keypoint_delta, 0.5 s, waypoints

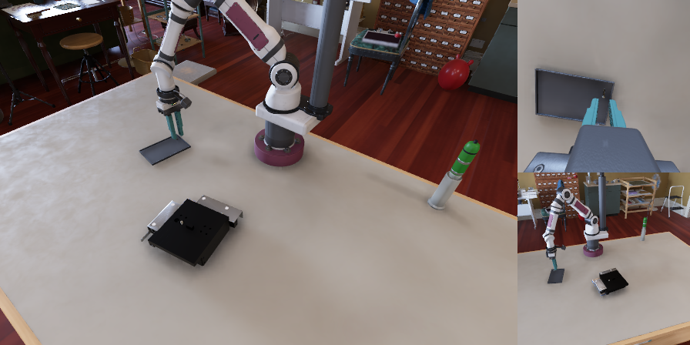R -281 619 857, 0 100 0, 68 0 73, 18. Camera 652, 1 68 73, 100 -1 0

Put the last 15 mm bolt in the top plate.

R497509508512501514487501488
